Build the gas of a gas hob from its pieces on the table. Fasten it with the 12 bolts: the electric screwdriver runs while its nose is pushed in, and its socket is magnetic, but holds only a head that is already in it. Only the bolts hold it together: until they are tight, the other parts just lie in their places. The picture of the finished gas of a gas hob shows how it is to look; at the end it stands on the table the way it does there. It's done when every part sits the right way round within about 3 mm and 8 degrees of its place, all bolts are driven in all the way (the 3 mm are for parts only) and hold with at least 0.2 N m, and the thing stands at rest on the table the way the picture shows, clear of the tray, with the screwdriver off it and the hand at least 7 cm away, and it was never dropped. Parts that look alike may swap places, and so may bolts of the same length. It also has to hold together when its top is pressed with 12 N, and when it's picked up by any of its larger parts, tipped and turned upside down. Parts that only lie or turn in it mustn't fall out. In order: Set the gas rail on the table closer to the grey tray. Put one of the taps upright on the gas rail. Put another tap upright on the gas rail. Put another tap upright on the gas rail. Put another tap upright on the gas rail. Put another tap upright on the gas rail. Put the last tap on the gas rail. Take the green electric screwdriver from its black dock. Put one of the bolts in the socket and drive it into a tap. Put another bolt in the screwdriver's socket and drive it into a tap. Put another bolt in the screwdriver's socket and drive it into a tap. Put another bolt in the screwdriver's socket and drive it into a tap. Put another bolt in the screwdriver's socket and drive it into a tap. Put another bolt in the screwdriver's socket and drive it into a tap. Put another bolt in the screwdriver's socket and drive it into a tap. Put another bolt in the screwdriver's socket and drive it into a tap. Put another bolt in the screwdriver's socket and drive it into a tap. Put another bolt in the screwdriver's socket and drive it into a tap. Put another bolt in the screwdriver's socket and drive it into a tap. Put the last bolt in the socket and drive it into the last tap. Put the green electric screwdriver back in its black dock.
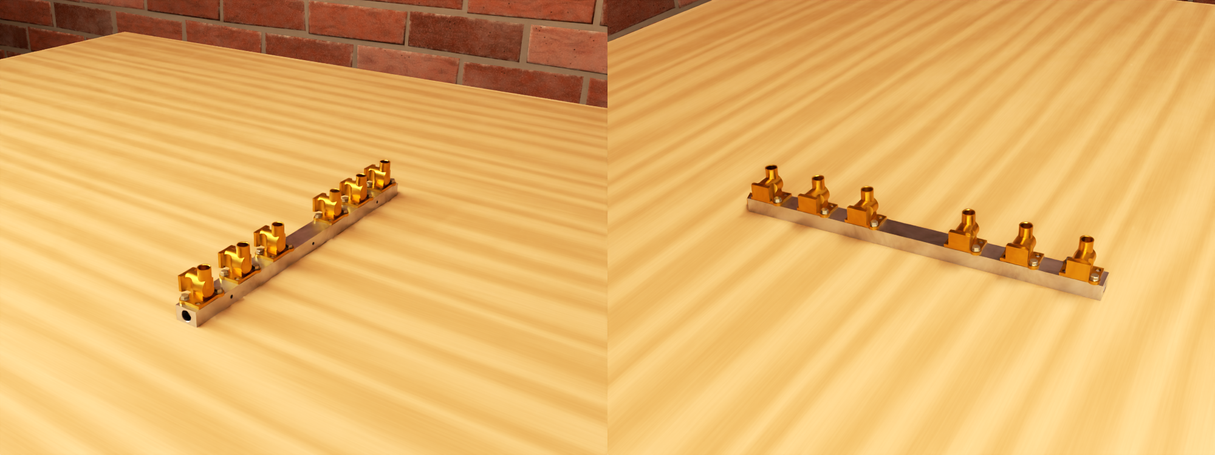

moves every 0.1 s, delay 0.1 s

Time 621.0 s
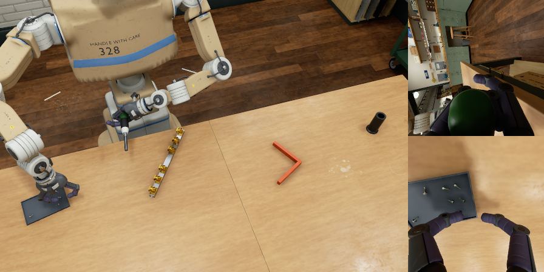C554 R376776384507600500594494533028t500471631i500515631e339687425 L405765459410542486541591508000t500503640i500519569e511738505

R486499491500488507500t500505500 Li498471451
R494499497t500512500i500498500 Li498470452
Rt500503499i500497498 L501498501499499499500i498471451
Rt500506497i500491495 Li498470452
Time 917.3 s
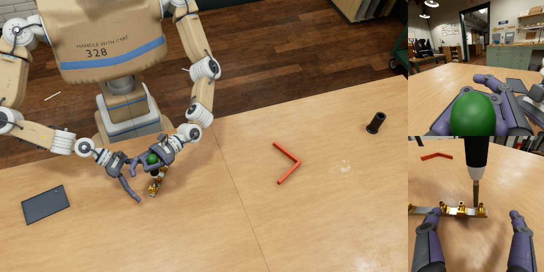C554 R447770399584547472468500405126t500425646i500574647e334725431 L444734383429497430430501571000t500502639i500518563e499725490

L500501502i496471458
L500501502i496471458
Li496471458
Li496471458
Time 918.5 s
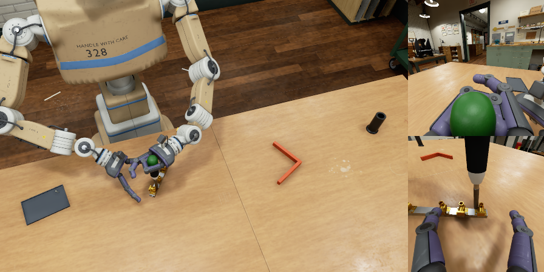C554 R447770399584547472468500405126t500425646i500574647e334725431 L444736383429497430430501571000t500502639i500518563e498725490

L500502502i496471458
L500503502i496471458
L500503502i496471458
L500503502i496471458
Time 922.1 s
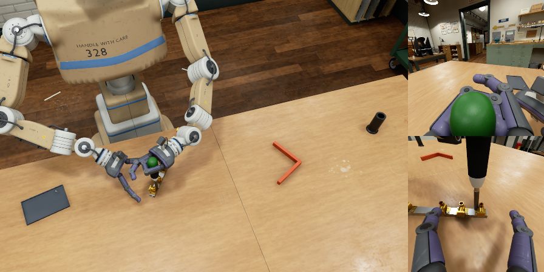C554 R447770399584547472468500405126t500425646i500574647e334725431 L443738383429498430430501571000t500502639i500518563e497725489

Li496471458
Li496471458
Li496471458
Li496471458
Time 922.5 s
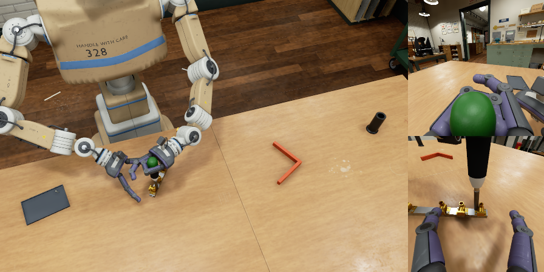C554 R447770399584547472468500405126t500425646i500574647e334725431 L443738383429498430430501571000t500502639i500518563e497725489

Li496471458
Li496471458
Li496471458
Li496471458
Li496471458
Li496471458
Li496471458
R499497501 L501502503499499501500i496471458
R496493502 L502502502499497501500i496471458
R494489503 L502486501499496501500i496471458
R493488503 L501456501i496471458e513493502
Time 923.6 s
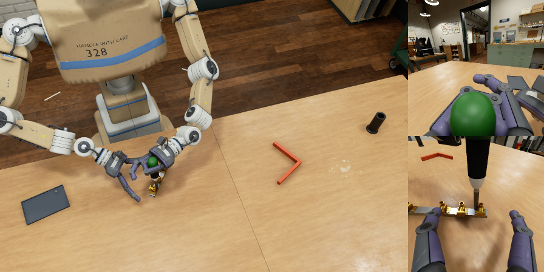C554 R446769399584547472468500405126t500425646i500574647e333724431 L444738383430498429429501570000t500502639i500518563e497726490

R495491503 L500446501i496471458
L499466502i496471459
R499498502 Li496471459
L500497502i496471459
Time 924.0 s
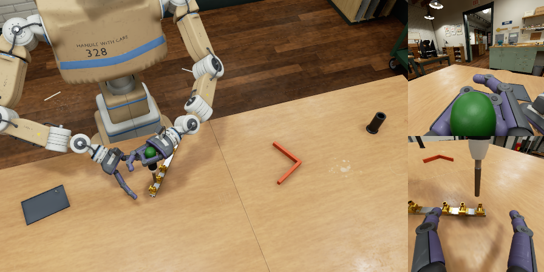C554 R444766399584547472468500405126t500425646i500574647e331723431 L444724382432497427427501568000t500502639i500518563e502723490

Li496471459
Li496471459
Li496471459
Li496471459
Li496471459
Li496471459
Li496471459
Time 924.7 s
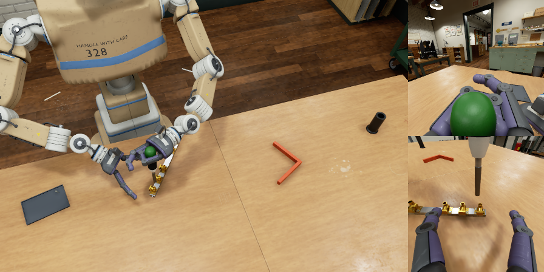C554 R444766399584547472468500405126t500425646i500574647e331723431 L444723383431496427427501569000t500502639i500518562e502724490

Li496471459
Li496471459
Li496471459
Li496471459
Li496471459
Li496471459
Li496471459
Li496471459
Li496471459
Li496471459
Li496471459
Li496471459
Li496471459
Li496471459
Li496471459
Li496471459
Li496471459
Li496471459
Li496471459
Li496471459
Li496471459
Li496471459
Li496471459
Li496471459
Li496471459
Li496471459
Li496471459
Li496471459
Li496471459
Li496471459
Li496471459
Li496471459
R499498501499499501500 Li496471459
R496497501495496503500 Li496471459
R491496501489492507500e497487493 Li496471459
R484494500481486513500 Li496471459
R478492499474481518500 L499497502i496471459
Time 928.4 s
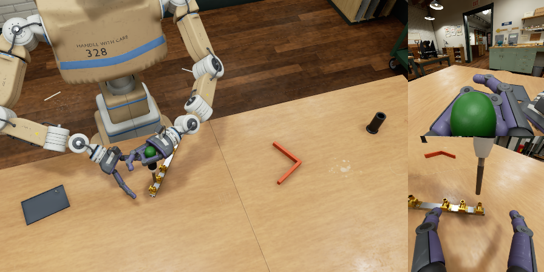C554 R442765399583549473474491404126t500425646i500574647e329720429 L444723383431496427427501569000t500502639i500518562e502724490

R475491499470477520500 L495496505499501497500i496471459
R474491499468474521500t500507500i500493499 L488495510498502494500i496471459
R474493499469472521500t500513500i500488499e494468492 L478494517495504490500i496471459
R473493499470470522500t500512500i500489499 L468494523493506486500i496471459
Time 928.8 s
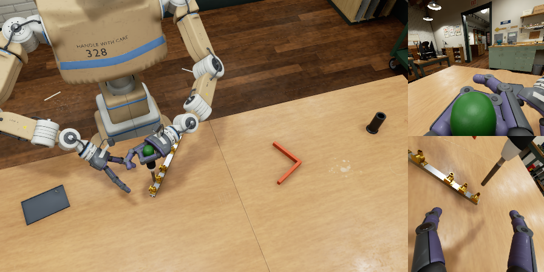C554 R432763399576560475511451413126t500427646i500573647e325709426 L441723384430498428428505569000t500502639i500518562e502724491

R473493499472469522500t500510500i500489500 L462495527491507483500i496471459
R473495499473468521500t500507500i500488500 L459498530490508482500i496471459
R474496498474467520500i500488500 L461500532489509482500i496471459
R475496498476465520500t500505500i500488500 L462503534488510482500i496471459e502495497
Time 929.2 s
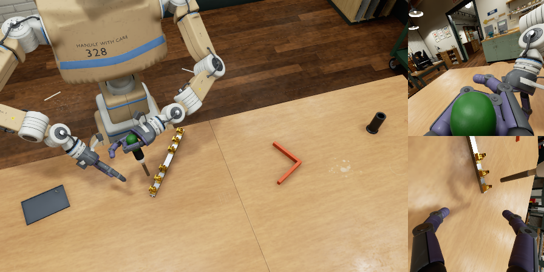C554 R421761398566572479559433455100t500441646i500558647e321697424 L427722394424505435438529573000t500502639i500518562e503724492

R475497499477464520500t500506500i500488497 L463506535488510482500i496471459
R474499500478463519500t500507500i500488493 L466509536488511482500i496471459
R474500500479462518500t500508500i500487488e502480499 L468512537487512483500i496471459
R473502499480461518500t500508499i500488487 L470515538486513483500i496471459
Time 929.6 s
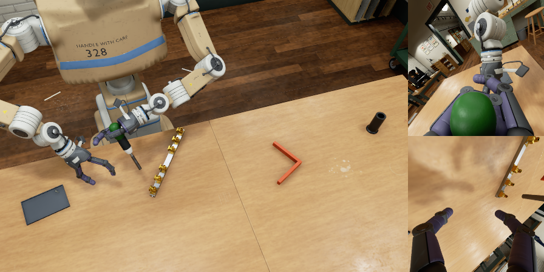C554 R409761398554583483584448513077t500448646i500542644e320689424 L411725408418513444459554573000t500502639i500518562e503723491

R475503499482461518500t500508495i500489490 L474518538486513483500i496471459e501497498
R474505499483459518500t500508492i500490495 L477521539485514483500i496471459
R475505499486458517500t500509489i500491498 L481524538485514484500i496471459
R474506499487458516500t500512488i500487500 L484526539485515485500i496471459e502498500
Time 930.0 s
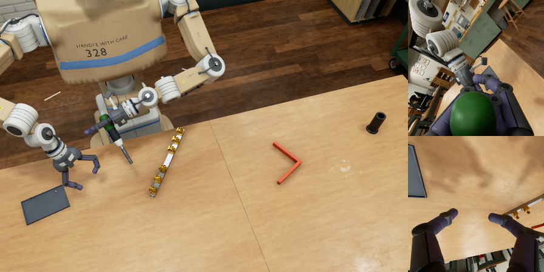C554 R398763397540591487569479569053t500459642i500528631e321683423 L400733424413522455487576564000t500502639i500517562e503723491

R474508500488457515500t500510492i500488500 L487529539484516485500i496471459
R474509500490456515500t500508495i500489500e509489498 L491531538483517486500i496471459
R474510500492455514500t500505498i500494499 L494534537483518486500i496471459
R474511499493456514500t500505499 L498535535483518487500i496471459e503498501
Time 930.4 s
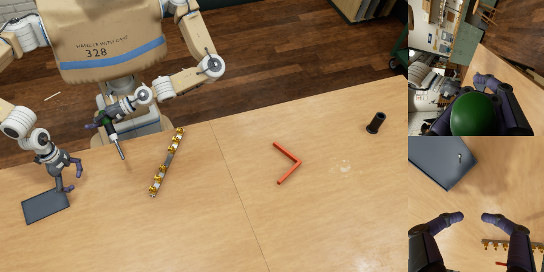C554 R386767396526596493518503598028t500471631i500515631e323679423 L394746440410531468515588544000t500502639i500517562e504724492

R474511499495455513500t500506500i500499500 L501535532483518488500i496471459
R475511499496455512500t500511500 L503533528484517489500i496471459
R475512499498456512500t500504499i500495498 L504525521487514491500i496471459
R478511500499461510500t500507497i500489494e512505497 L503515513491509494500i496471459
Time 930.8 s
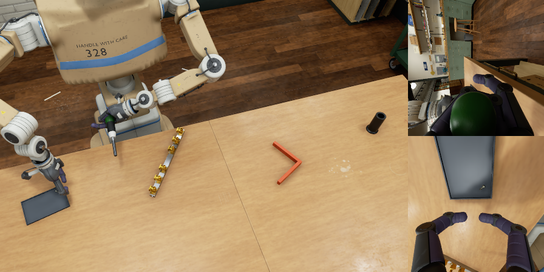C554 R375772396512599498454507589017t500478630i500512631e327676422 L394761453410539482537592515000t500502639i500517562e505725493

R483508500499469508500t500508495i500483490 L502507506495505497500i496471459
R489505501500480505500t500509495e504509498 Li496471459
R495501500500490503500t500507498i500494497 L500498501500501499500i496471460
Rt500501503i500512507 Li496471460
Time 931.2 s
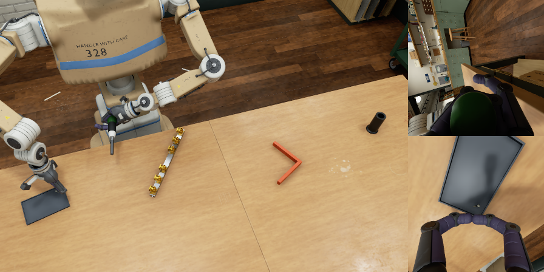C554 R368776395501600500420501560000t500487626i500500624e329678422 L394765456410542487542591505000t500502639i500517562e505725493

Li496471460
Rt500499503i500510505 L501498502499500499500i496471460
Li496471460
Li496471460
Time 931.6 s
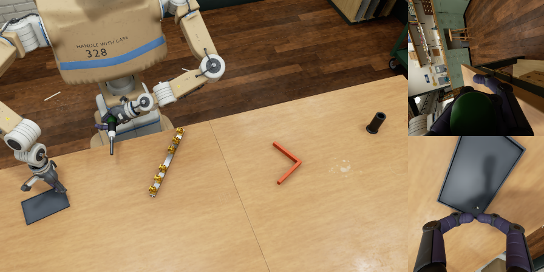C554 R367777395500600500419500558006t500488629i500510630e329678422 L394765456410543487542590505000t500502639i500517562e505724492

Li496471460
Li496471460
Li496471460
L500498501i496471460
Li496471460
Li496471460
Li496471460
Li496471460
Li496471460
Li496471460
Li496471460
Li496471460
Li496471460
Li496471460
Li496471460
Li496471460
Li496471460
Li496471460
Li496471460
Li496471460
Li496471460
Li496471460
Li496471460
Li496471460
Li496471460
Li496471460
Li496471460
Li496471460
Li496471460
Li496471460
Li496471460
Li496471460
Li496471460
Li496471460
R500499502500501500500t500506500i500495500 Li496471460
R500502503500504500500 Li496471460
R499505503499507500500i500495500 Li496471460
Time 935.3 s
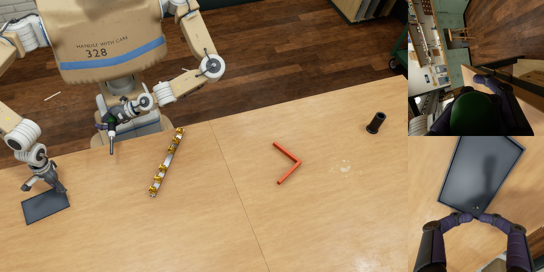C554 R367777395500600500419500559007t500488630i500511631e329678421 L394765456410543487542590504000t500502639i500517562e505724492

R500507502499507500500t500504500i500495500 Li496471460
R500507502500505500500t500501499i500497498 Li496471460
R500506501500503500500t500503497i500494496 Li496471460
R499504500t500505496i500491494 Li496471460
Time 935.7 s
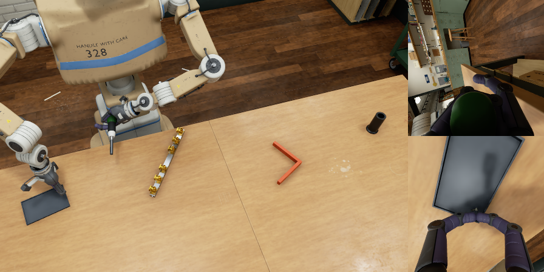C554 R367780395500600500424500566000t500493631i500507631e329681421 L394765456410543487542590504000t500502639i500517562e505724492

R498501498 Li496471460
R498499496i500492496 Li496471460
R499498493 Li496471460
R501498491 Li496471460
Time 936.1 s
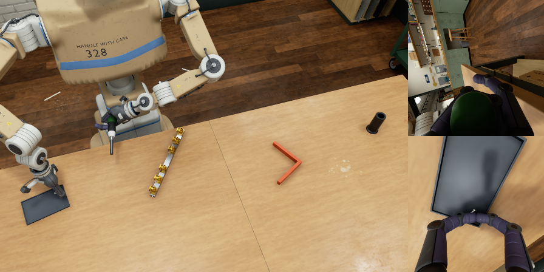C554 R366782394500600500425500566000t500494629i500505630e329682421 L394765456410543487542590504000t500502639i500517562e505724492

R502498491 Li496471460
R502496493t500504498i500493496 Li496471460
R501493496t500501499i500497498 Li496471460
R501489500t500497500i500503500 Li496471460
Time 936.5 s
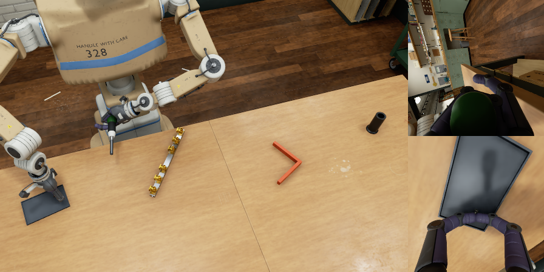C554 R366781390500600500425500566000t500494629i500505630e332682421 L394765456410543487542590504000t500502639i500517562e505724492

R501487502t500494501i500506501 Li496471460
R501488502 Li496471460
R500492502 Li496471460
Ri500502500 Li496471460
